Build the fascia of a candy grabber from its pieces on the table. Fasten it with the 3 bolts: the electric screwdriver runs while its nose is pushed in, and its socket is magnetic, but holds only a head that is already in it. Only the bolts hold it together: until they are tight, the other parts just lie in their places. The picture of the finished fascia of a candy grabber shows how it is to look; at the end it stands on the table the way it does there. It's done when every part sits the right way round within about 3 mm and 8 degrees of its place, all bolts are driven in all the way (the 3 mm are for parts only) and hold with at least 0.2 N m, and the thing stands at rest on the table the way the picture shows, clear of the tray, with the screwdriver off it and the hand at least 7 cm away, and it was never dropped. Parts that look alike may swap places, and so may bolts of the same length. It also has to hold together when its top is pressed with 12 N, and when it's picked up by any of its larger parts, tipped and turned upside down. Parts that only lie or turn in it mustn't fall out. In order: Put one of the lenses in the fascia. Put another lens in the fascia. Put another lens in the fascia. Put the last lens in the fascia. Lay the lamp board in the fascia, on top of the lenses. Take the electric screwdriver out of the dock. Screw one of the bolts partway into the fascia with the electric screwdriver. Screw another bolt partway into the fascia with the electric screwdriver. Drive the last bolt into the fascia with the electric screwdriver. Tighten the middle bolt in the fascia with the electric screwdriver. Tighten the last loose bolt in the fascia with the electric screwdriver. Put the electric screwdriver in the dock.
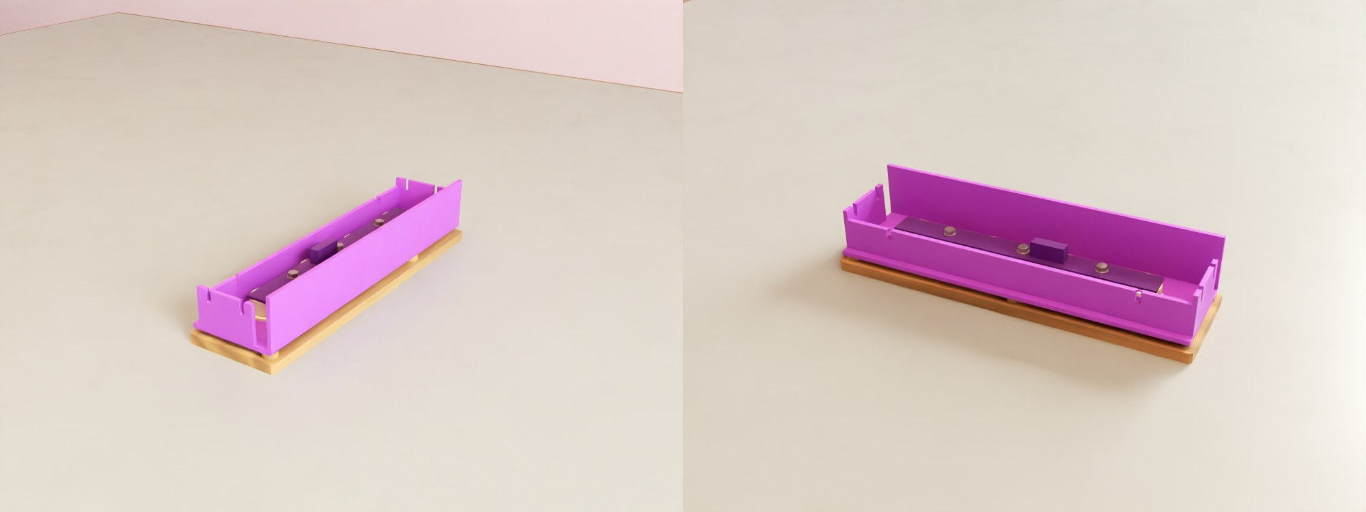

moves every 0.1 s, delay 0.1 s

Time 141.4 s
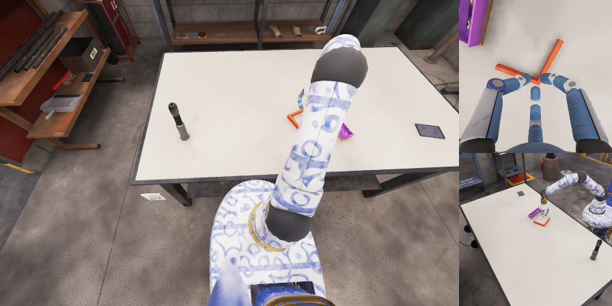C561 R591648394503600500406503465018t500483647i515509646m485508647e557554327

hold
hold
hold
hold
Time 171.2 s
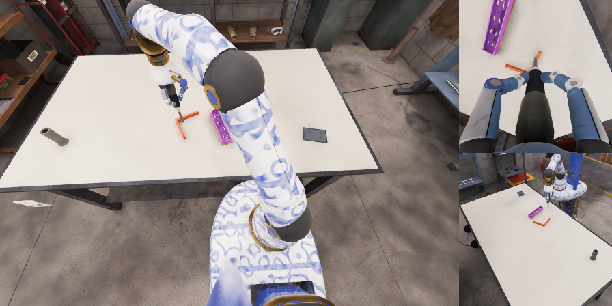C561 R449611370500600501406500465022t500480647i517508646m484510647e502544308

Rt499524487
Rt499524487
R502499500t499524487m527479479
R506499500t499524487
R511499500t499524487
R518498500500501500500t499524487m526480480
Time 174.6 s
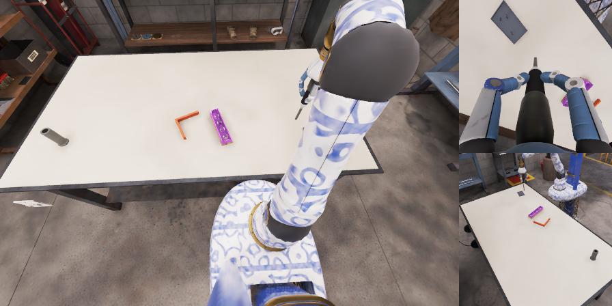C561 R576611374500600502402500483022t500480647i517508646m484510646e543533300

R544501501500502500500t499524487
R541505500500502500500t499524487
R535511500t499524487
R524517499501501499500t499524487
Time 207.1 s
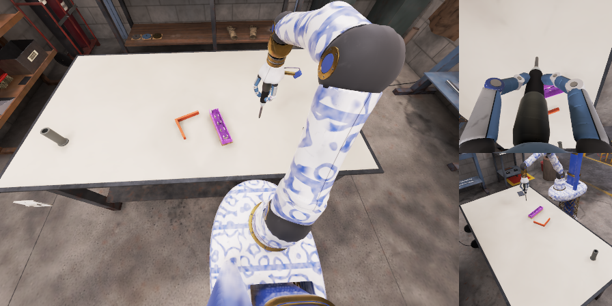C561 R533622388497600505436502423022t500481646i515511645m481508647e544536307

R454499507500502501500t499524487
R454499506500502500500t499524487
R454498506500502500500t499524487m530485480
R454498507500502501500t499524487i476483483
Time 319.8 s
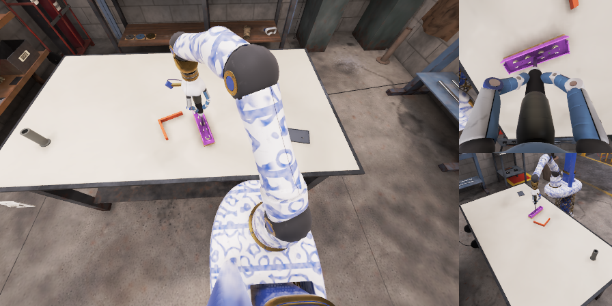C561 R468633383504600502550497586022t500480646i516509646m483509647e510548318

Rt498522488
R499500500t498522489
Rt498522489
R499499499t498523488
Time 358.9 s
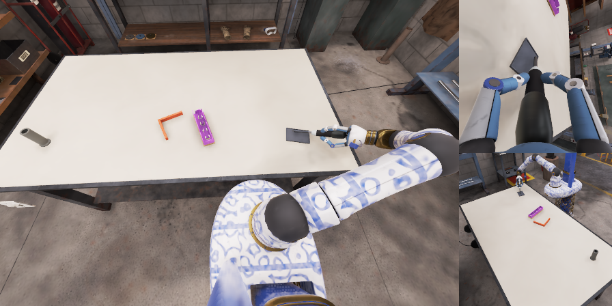C561 R609655362420542542515446583022t500480646i516509646m483509647e610580294

Rt498523488
Rt498523488
Rt498523488
Rt498523488
Rt498523488
R499497500500500499500t498523488
R497489501498500495500t498523488
R495479502496500491500t498523488
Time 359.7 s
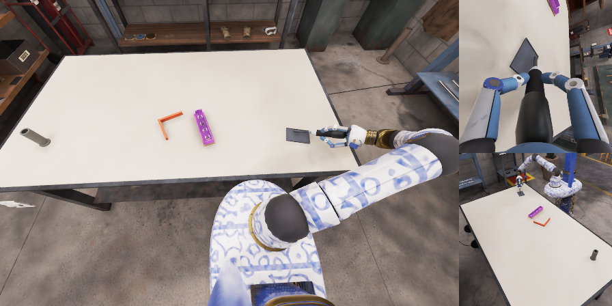C561 R608655362420542542515446583022t500480646i516509646m483509647e610579294

R490472504493500487500t498523488
R486470505492500484500t498523488
R481472505492500483500t498523487m530481477
R477475505492500483500t498523487
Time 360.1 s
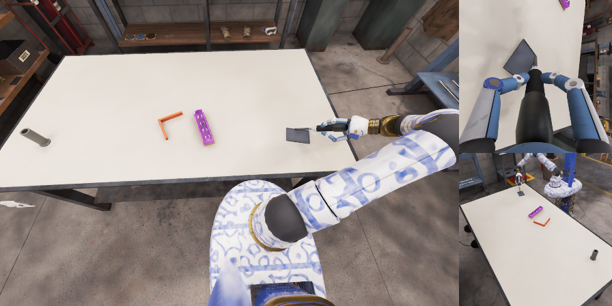C561 R605646364429559538506451587022t500480646i516509646m483509647e600562294

R474477505492500483500t498523487
R473478506492500483500t498523488
R473479506491500484500t498523488m529481478
R472480507491500484500t498523488
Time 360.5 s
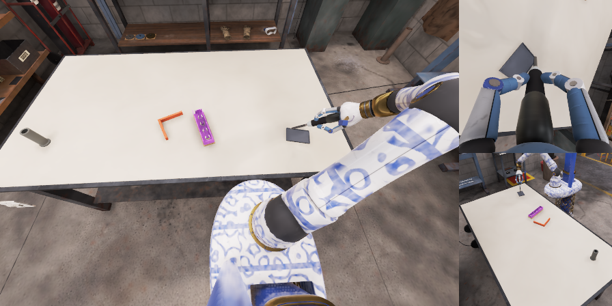C561 R595637366447579530495461592022t500480646i517509646m483509647e582545295

R471482508492500484500t498523488m530481477
R470483509492500483500t498523488
R470485509492500483500t498523488
R469487509492500483500t498523488i478489487
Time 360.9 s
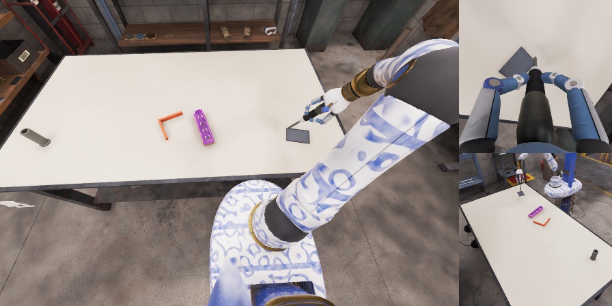C561 R583630369467592520488475596022t500480646i517509646m483510647e565536295

R468488510492500484500t498523488m529480477
R468488511492500484500t498523488
R468489510492501484500t498523488
R469490509493501485500t498523488m528480478
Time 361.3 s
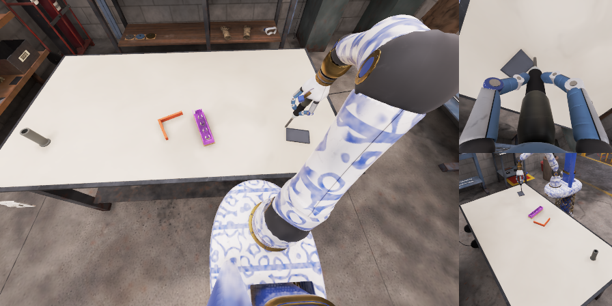C561 R569625373494600507484492598022t500481646i517509646m483510646e550532297

R468491505495500491500t498523488
R466491501t498523488
R462494498t498523488
R458497497500500500500t498523488
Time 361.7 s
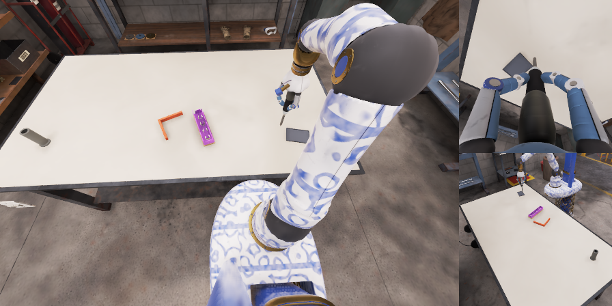C561 R555621375505600502484499599022t500481646i517509646m483510646e544531297

R455498498t498523488
R455498498t498523488
R454499498t498523488
R453499498t498523488i477489487
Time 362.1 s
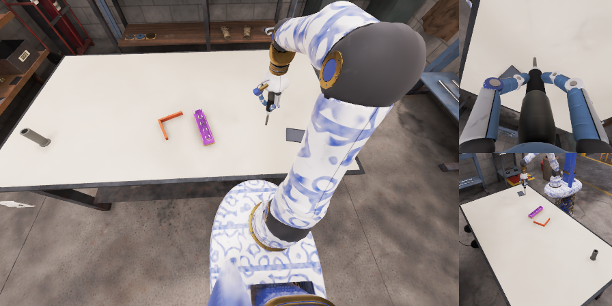C561 R539621374505600502484499599022t500481646i517509646m483510646e540531297

R453499498t498523488
R454499499t498523488
R455500499t498523488
R456500498t498523488
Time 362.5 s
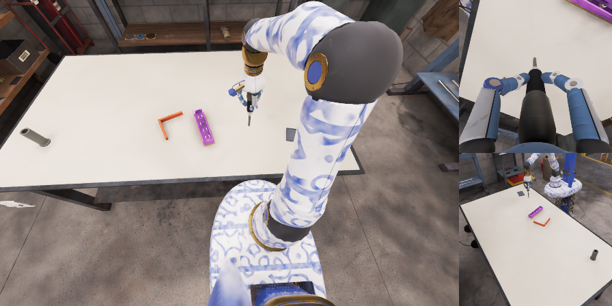C561 R519621374505600502484499599022t500481646i517509646m483510646e536532299

R455500498t498522488
R456499498t498522488
R456499498t498522488
R456499498t498523488
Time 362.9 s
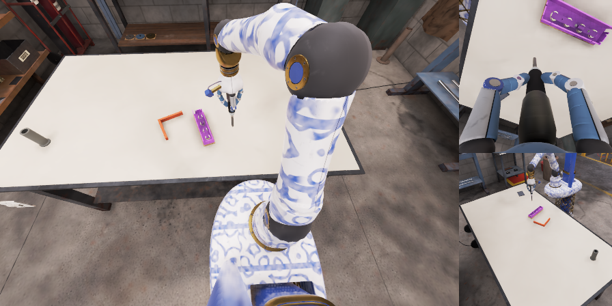C561 R500621373505600502484499599022t500481646i517509646m483510646e530533302

R455499498t498522488e487508514
R456499498t498522488
R462503498t498522488
R469509499t498522488
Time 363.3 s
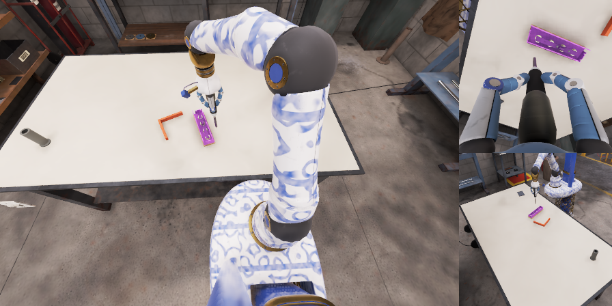C561 R479622373505600502484499599022t500481646i517509646m483510646e522538309

R481514500t498522488
R491515500t498522488
R498509500t498522488
Rt498522488
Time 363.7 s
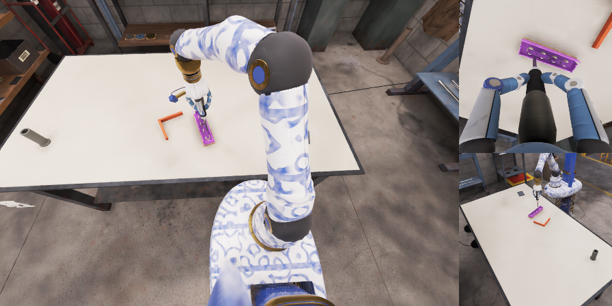C561 R472627373505600502484499599022t500481646i517509646m483510646e519541312

Rt498522488
Rt498522488
Rt498522488
Rt498522488i477489486
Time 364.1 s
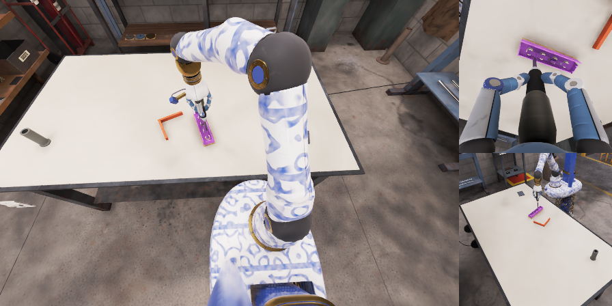C561 R472628373505600502484499599022t500481646i517509646m483510646e519541312

Rt498522488
Rt498522488
Rt498522488
Rt498522488
Rt498522488
Rt498522488
Rt498522488
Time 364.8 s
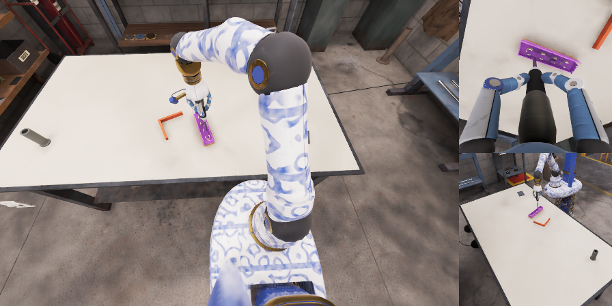C561 R472628373505600502484499599022t500481646i517509646m483510646e519541312

Rt498522488
Rt498522488
Rt498522488
Rt498522488m528480479
Rt498522488
Rt498522488
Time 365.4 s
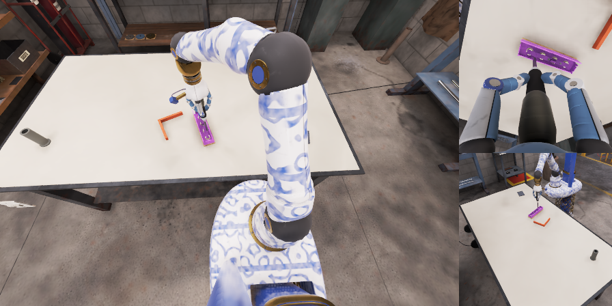C561 R472628373505600502484499599022t500481646i517510646m483510646e519541312

Rt498522488
Rt498522488
Rt498522488
Rt498522488
Rt498522488
Rt498522488
Rt498522488
Rt498522488
Rt498522488
Rt498522488
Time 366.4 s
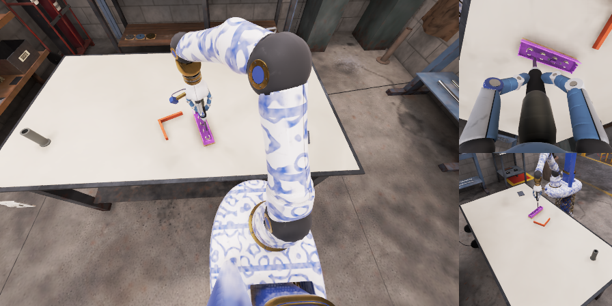C561 R472628373505600502484499599022t500481646i517510646m483509646e519541312

Rt498522488
Rt498522488
Rt498522488
Rt498522488
Rt498522488
Rt498522488
Rt498522488
Rt498522488
Rt498522488
Rt498522488
Rt498522488
R500498500501500503500t498522488
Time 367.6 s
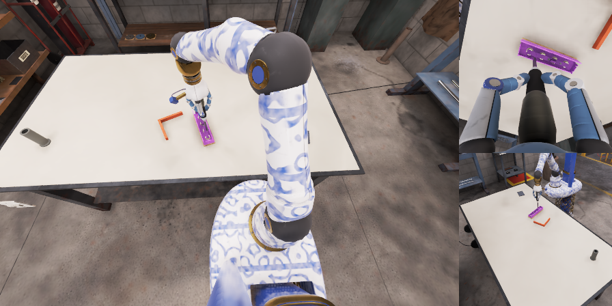C561 R472628373505600502484499599022t500481646i517510646m483509646e519541312

R501498499502500505500t498522488
Rt498522488
Rt498522488
Rt498522488
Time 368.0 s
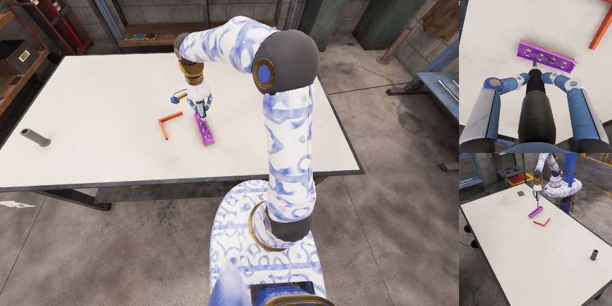C561 R472628372500600504484496599022t500481646i516510646m483509646e521539311

Rt498522488
Rt498522488
Rt498522488
Rt498522488
Rt498522488
Rt498522488
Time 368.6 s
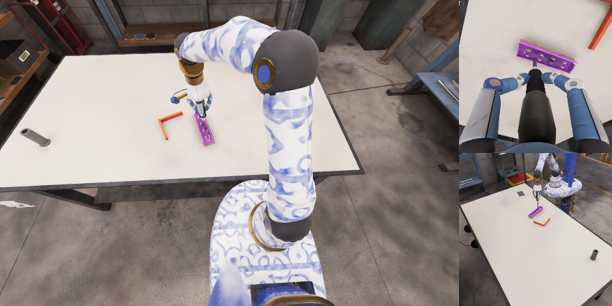C561 R472628372500600504484497599022t500481646i516510646m483509646e521539311

Rt498522488i477488486
Rt498522488
Rt498522488
Rt498522488
Rt498522488
Rt498522488
Rt498522488
Rt498522488
Rt498522488
Rt498522488
Rt498522488i477488485
Rt498522488
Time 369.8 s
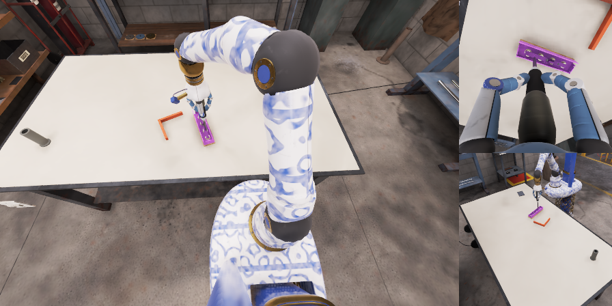C561 R472628372500600504484497599022t500481646i516510646m483509646e521539311

Rt498522488
R499501499t498522488m528480479
R499503498t498522488
R499504499t498522488
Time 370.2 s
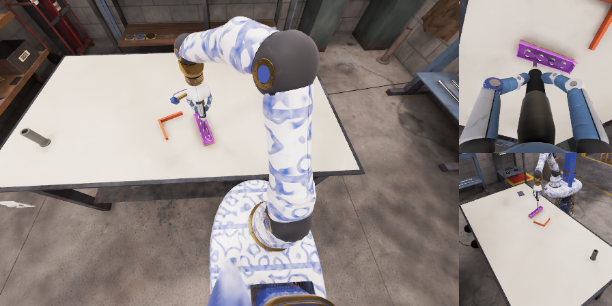C561 R472628372500600504484497599022t500481646i516509646m483509647e521539311

R500503499t498522488
R500502500t498522489
R500501500t498522488
Rt498522488
